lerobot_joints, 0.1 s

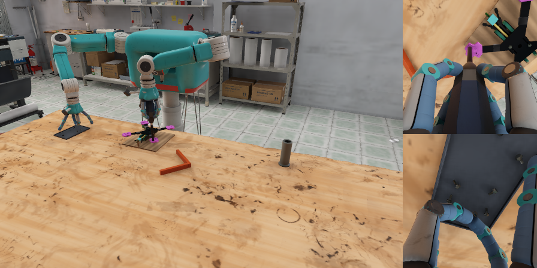R joints 80 65 -103 103 -96 56 -6, 442 -321 22, 3 -2 -100, -48 -88 0, 0, tips 0 -5 111, 85 0 118, 0 6 111, -76 0 121. L joints 93 48 -87 94 -81 79 -34, 486 163 174, 1 1 -100, -12 -99 -1, 27, tips 0 20 122, 21 0 122, 0 -21 122, -20 0 122. Torso joints 418. Base. Camera 1450 790 635, -83 -34 -44, -38 93 0
{"right_j1.pos": 79.5, "right_j2.pos": 64.8, "right_j3.pos": -103.3, "right_j4.pos": 103.0, "right_j5.pos": -95.5, "right_j6.pos": 55.7, "right_j7.pos": -5.6, "right_grip.pos": 0, "right_thumb_x.pos": 0.0, "right_thumb_y.pos": -4.9, "right_thumb_z.pos": 110.9, "right_index_x.pos": 84.9, "right_index_y.pos": 0.0, "right_index_z.pos": 117.6, "right_middle_x.pos": 0.0, "right_middle_y.pos": 6.0, "right_middle_z.pos": 111.1, "right_ring_x.pos": -75.6, "right_ring_y.pos": 0.0, "right_ring_z.pos": 121.3, "left_j1.pos": 93.1, "left_j2.pos": 48.2, "left_j3.pos": -86.8, "left_j4.pos": 94.2, "left_j5.pos": -81.5, "left_j6.pos": 78.8, "left_j7.pos": -33.7, "left_grip.pos": 22, "left_thumb_x.pos": 0.0, "left_thumb_y.pos": 20.3, "left_thumb_z.pos": 121.8, "left_index_x.pos": 20.7, "left_index_y.pos": 0.0, "left_index_z.pos": 121.7, "left_middle_x.pos": 0.0, "left_middle_y.pos": -20.5, "left_middle_z.pos": 122.1, "left_ring_x.pos": -20.0, "left_ring_y.pos": 0.0, "left_ring_z.pos": 122.1, "t1.pos": 417.6, "forward.pos": 0.0, "left.pos": 0.0, "turn_left.pos": 0.0}

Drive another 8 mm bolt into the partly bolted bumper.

{"right_j1.pos": 79.5, "right_j2.pos": 65.1, "right_j3.pos": -103.3, "right_j4.pos": 103.6, "right_j5.pos": -96.1, "right_j6.pos": 55.3, "right_j7.pos": -5.6, "right_grip.pos": 0, "right_thumb_x.pos": 0.0, "right_thumb_y.pos": 4.0, "right_thumb_z.pos": 102.8, "right_index_x.pos": 85.5, "right_index_y.pos": 0.0, "right_index_z.pos": 117.1, "right_middle_x.pos": 0.0, "right_middle_y.pos": -8.0, "right_middle_z.pos": 99.0, "right_ring_x.pos": -75.8, "right_ring_y.pos": 0.0, "right_ring_z.pos": 121.9, "left_j1.pos": 92.7, "left_j2.pos": 48.1, "left_j3.pos": -87.0, "left_j4.pos": 94.2, "left_j5.pos": -81.6, "left_j6.pos": 78.5, "left_j7.pos": -33.8, "left_grip.pos": 10, "left_thumb_x.pos": -1.0, "left_thumb_y.pos": -5.6, "left_thumb_z.pos": 105.8, "left_index_x.pos": -14.3, "left_index_y.pos": 2.0, "left_index_z.pos": 96.7, "left_middle_x.pos": -3.0, "left_middle_y.pos": 15.5, "left_middle_z.pos": 95.2, "left_ring_x.pos": 16.1, "left_ring_y.pos": 2.0, "left_ring_z.pos": 96.1, "t1.pos": 417.4, "forward.pos": 0.0, "left.pos": 0.0, "turn_left.pos": 0.0}
